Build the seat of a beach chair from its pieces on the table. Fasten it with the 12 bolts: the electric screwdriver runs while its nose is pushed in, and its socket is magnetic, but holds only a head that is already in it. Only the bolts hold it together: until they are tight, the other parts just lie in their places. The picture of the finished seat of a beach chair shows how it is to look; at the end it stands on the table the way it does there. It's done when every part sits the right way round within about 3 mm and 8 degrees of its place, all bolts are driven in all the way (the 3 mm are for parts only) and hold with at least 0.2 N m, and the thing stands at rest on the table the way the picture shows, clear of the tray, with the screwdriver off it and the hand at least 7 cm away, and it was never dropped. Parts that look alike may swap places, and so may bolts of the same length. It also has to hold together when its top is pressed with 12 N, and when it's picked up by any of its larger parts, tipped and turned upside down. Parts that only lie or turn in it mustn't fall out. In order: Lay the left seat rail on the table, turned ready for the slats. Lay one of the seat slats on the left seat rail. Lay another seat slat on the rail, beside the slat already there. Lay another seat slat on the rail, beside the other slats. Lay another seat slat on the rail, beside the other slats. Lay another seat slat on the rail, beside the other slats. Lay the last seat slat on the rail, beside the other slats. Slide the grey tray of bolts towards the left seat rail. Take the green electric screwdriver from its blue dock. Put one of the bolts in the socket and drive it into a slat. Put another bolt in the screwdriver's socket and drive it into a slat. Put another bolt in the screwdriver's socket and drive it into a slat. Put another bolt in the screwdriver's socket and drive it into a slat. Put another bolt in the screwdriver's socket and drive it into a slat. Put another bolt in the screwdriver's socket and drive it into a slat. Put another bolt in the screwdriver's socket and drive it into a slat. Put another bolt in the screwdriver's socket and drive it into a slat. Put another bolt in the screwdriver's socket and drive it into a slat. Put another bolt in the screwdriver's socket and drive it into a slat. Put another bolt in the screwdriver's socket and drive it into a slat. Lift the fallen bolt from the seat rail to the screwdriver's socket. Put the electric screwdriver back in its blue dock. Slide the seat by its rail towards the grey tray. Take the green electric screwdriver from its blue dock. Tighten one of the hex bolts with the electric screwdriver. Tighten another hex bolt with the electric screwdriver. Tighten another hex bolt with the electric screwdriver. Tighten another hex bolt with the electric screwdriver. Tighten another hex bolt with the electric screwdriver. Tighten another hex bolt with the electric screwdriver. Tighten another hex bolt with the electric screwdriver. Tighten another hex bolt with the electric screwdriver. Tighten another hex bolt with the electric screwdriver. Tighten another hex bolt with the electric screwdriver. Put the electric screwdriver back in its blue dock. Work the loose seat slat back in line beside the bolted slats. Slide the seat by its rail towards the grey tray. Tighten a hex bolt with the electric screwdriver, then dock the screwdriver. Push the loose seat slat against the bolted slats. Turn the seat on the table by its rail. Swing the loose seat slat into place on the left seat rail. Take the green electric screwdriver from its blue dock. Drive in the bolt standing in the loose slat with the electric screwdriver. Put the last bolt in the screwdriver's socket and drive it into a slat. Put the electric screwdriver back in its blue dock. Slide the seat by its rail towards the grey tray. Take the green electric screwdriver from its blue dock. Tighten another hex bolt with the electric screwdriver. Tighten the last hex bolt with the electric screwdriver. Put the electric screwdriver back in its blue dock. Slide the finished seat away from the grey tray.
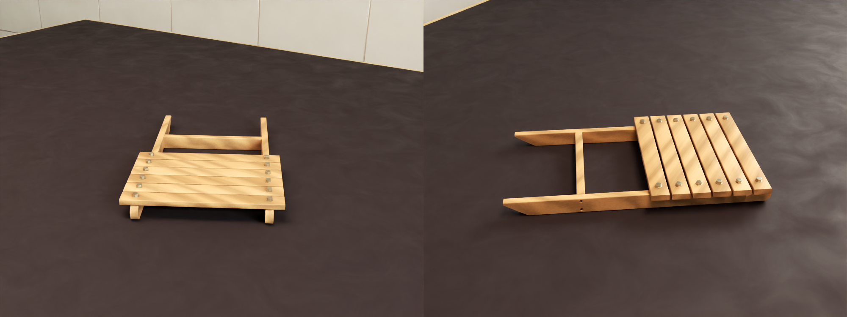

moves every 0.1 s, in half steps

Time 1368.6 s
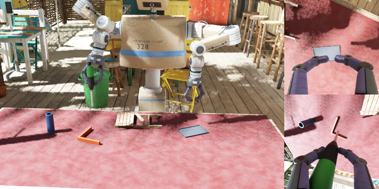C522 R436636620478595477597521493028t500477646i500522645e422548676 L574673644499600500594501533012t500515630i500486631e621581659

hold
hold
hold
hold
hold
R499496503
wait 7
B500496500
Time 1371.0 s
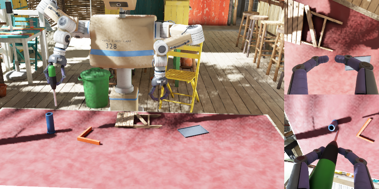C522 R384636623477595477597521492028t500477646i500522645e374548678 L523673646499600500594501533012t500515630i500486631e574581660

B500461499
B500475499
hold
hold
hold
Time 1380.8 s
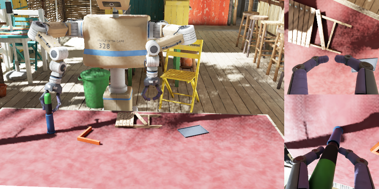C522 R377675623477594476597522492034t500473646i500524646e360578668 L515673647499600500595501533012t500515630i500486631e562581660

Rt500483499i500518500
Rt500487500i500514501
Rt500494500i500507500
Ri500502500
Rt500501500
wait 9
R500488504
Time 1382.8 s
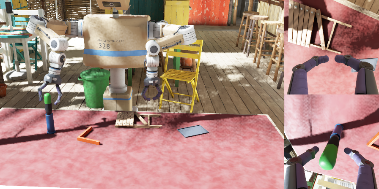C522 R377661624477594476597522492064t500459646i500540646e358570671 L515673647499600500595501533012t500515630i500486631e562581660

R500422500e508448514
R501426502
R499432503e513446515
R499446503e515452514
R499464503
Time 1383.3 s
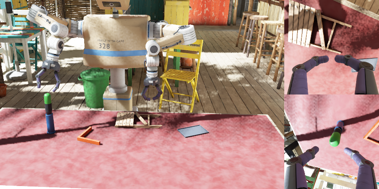C522 R377643623477594476597522492064t500459646i500540646e359556676 L515673647499600500595501533012t500515630i500486631e562581660

R499482503
hold
hold
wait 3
R501498502
hold
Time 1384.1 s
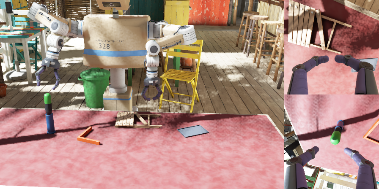C522 R377641623477594476597522492064t500459646i500540646e360555676 L515673647499600500595501533012t500515630i500486631e562581660

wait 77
L500500504500498500500t500506500i500493500
L498508508501486506500
L498518513501470513500
L499528519503452521500t500509501i500490500
L499532522506440527500t500505501i500495500
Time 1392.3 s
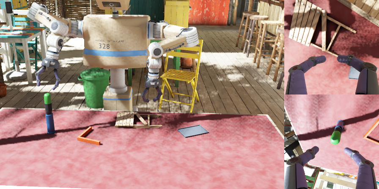C522 R377641623477594476597522492064t500459646i500540646e360555676 L514677648491600500586508551027t500522630i500478631e567586663

L499532519510432529500t500512503i500487504
L499530514514432529500t500504500i500496500
L499532514520430530500t500507503i500486510
L502532515521434529500t500507506i500489509e547534549
L503532512524436530500t500517514i500488511
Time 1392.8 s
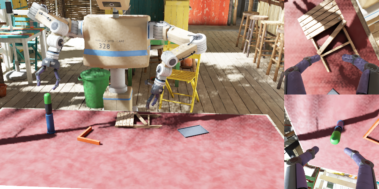C522 R377641623477594476597522492064t500459646i500540646e360555676 L514686652466594501538513592055t500534634i500462639e581596675

L503534510523440528500i500490507
L502534508520454523500t500509507
L500530504513470515500
L499530503507486508500
L499526503502496503500
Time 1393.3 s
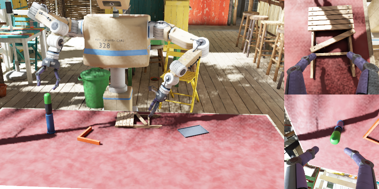C522 R377641623477594476597522492064t500459646i500540646e360555676 L514695653450587500501501600079t500547646i500452646e586604682

L498516504t500501500
hold
hold
hold
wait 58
L500500500
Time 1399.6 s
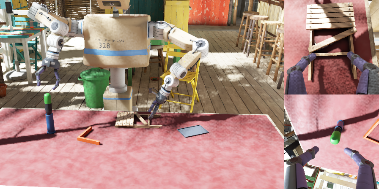C522 R377641623477594476597522492064t500459646i500540646e360555676 L514697654450586500501501600079t500548646i500452646e586605682

L500504500
L499508503
L499510503
L501510502
L501510502
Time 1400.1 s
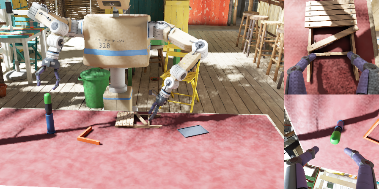C522 R377641623477594476597522492064t500459646i500540646e360555676 L514700653450586500501501600079t500548646i500452646e585606682

L501510502
L500510500
L497508502
L490504503
L488500503
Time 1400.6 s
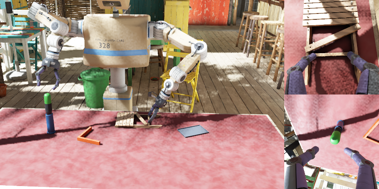C522 R377641623477594476597522492064t500459646i500540646e360555676 L513702653450586500501501600079t500548646i500452646e584608681

L487498501
L488498503
L488496503e492498486
L487496501
L487496501
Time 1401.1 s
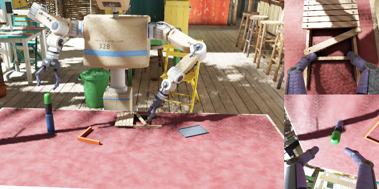C522 R377641623477594476597522492064t500459646i500540646e360555676 L510702653450587500501501600079t500548646i500452646e582608679

L489496502
hold
hold
hold
hold
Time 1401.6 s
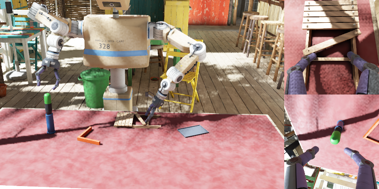C522 R377641623477594476597522492064t500459646i500540646e360555676 L509702653450586500501501600079t500548646i500452646e582609679

hold
hold
hold
hold
hold
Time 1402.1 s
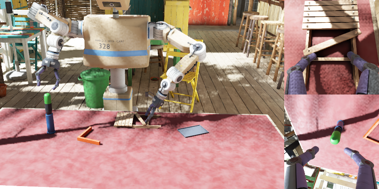C522 R377641623477594476597522492064t500459646i500540646e360555676 L509702653450586500501501600079t500548646i500452646e582609679

hold
hold
hold
hold
hold
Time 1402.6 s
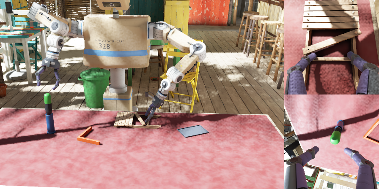C522 R377641623477594476597522492064t500459646i500540646e360555676 L509702653450586500501501600079t500548646i500452646e582609679

hold
hold
hold
hold
hold
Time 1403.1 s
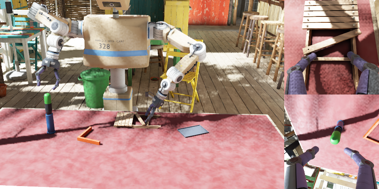C522 R377641623477594476597522492064t500459646i500540646e360555676 L509702653450586500501501600079t500548646i500452646e582609679

hold
hold
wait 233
L500490500t500503500i500497500
L501474502499500498500
L499464503497506495500t500505500i500495500
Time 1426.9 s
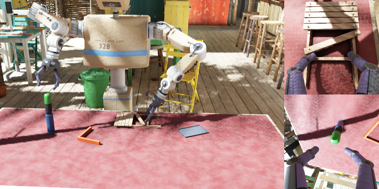C522 R377641623477594476597522492064t500459646i500540646e360555676 L509700653450587500501501600083t500550646i500451646e583607679

L495464503494516485500t500503500
L488466503489526474500t500504500i500495500
L483466503486536464500t500503500
L478466501485544458500t500505500i500495500
L475470501486548455500
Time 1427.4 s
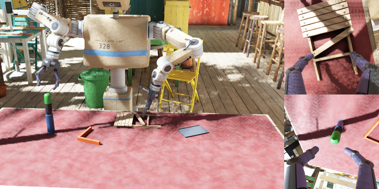C522 R377641623477594476597522492064t500459646i500540646e360555676 L507692653472596501528507596094t500556646i500445646e573601668

L470476501489546458500
L468484500494540462500e378470441
L470494501497528471500
L472502500498514485500
L480504502499506494500
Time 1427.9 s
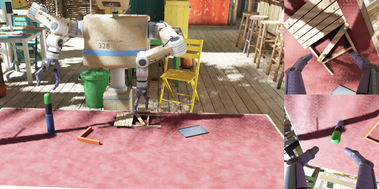C522 R376642623477594476597522492064t500459646i500540646e360555676 L501689653498600500555501583099t500558646i500443646e548595656

L490500503
L498498504500500500500
hold
L501498502
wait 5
L501502502
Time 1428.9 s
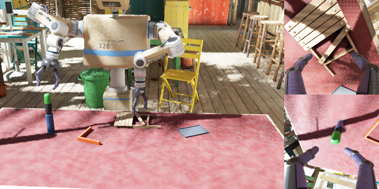C522 R377641623477594476597522492064t500459646i500540646e360555676 L499690653500600500556501583099t500558646i500443646e546596655

L501522502
L502542503
L502552503
L501550502
L499544503
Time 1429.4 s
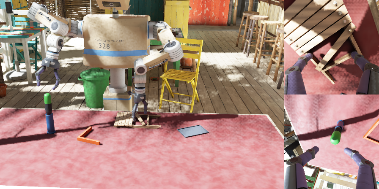C522 R377641623477594476597522492064t500459646i500540646e360555676 L499701653500600500556500583099t500558646i500443646e544603656

L499532503t500506500i500494500
L501516502
hold
hold
Li500499500
Li500499500
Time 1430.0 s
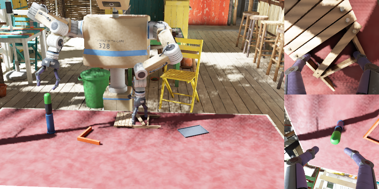C522 R377641623477594476597522492064t500459646i500540646e360555676 L499705653500600500556501583111t500564646i500437647e544606657

Lt500504500i500496500
Li500496500
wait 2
Lt500503499i500497499
L499498503
hold
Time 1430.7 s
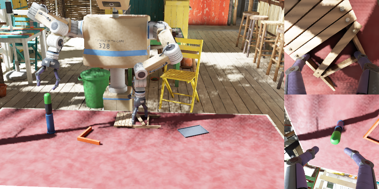C522 R377641623477594476597522492064t500459646i500540646e360555676 L499705653500600499556501583116t500567646i500434647e544606657

Lt500503499
hold
hold
Li500497500
Li500496500
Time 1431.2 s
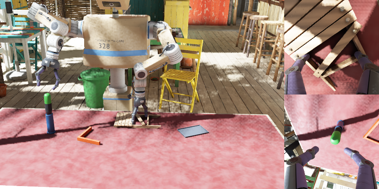C522 R377641623477594476597522492064t500459646i500540646e360555676 L499705653500600499556501583117t500568646i500434647e544606657

Li500497500
Li500497499
hold
hold
Li500496499
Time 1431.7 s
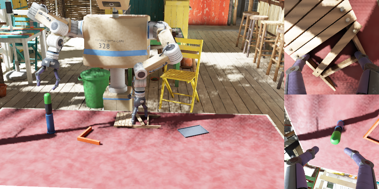C522 R377641623477594476597522492064t500459646i500540646e360555676 L499705653500600500556501583117t500568646i500434647e544606657

hold
hold
hold
Lt500502500
hold
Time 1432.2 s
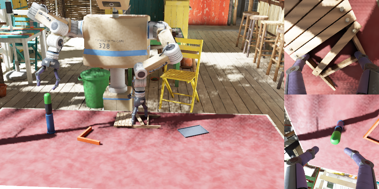C522 R377641623477594476597522492064t500459646i500540646e360555676 L499705653500600499556501583117t500567646i500433647e544606657

Li500496498
Li500497498
hold
Li500497499
Lt500502499
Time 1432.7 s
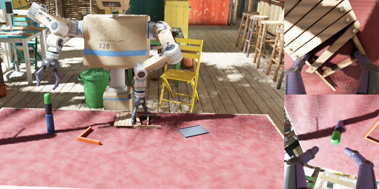C522 R377642623477594476597522492064t500459646i500540646e360555676 L499705653500600500556501583117t500567647i500434646e544606657

hold
Lt500503499
hold
hold
Lt500502499i500497500
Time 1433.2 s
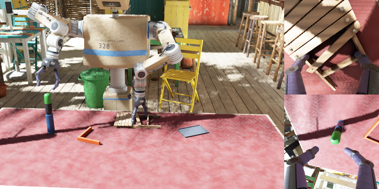C522 R377641623477594476597522492064t500459646i500540646e360555676 L499705653500600499556501583118t500568646i500433647e544606657

hold
hold
hold
Li500496499
Lt500503500
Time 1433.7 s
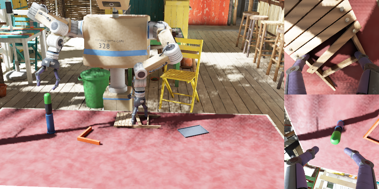C522 R377641623477594476597522492064t500459646i500540646e360555676 L499705653500600499556501583117t500567646i500433647e544606657

hold
hold
hold
Li500497498
Li500496498
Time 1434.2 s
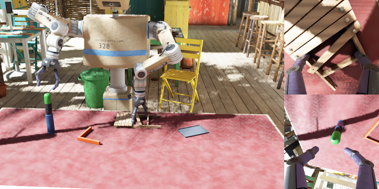C522 R377641623477594476597522492064t500459646i500540646e360555676 L499705653500600500556501583118t500568647i500434647e544606657

hold
hold
Lt500502499i500497499
Li500496499
hold
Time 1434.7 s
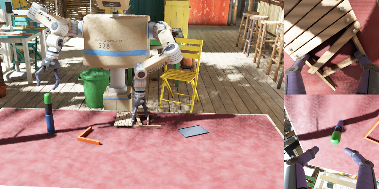C522 R377641623477594476597522492064t500459646i500540646e360555676 L499705653500600499556501583118t500567646i500433647e544606657

hold
hold
L505498501
L511498503t500503499
L517498502500498500500
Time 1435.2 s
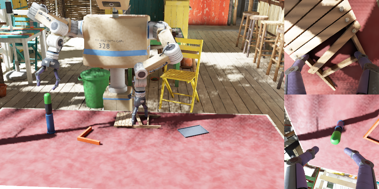C522 R376642623477594476597522492064t500459646i500540646e360555676 L499705653499600499556501583118t500567646i500432646e545606657

L523500503e512494500
L524500502500496500500t500503499i500498500
L529500502t500503499i500499500
L533500502500494500500
L534500503499492498500t500503500i500499500
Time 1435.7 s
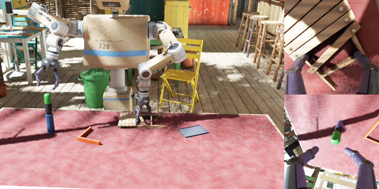C522 R376641623477594476597522492064t500459646i500540646e360555676 L505705653499600500554500584117t500566646i500432647e550605658

L538500501499490498500i500499500
L540502502500490500500t500503500i500500499
L543502503500486500500t500502499i500500499
L546500503498484501500t500502499
L547498501498482501500i500499500
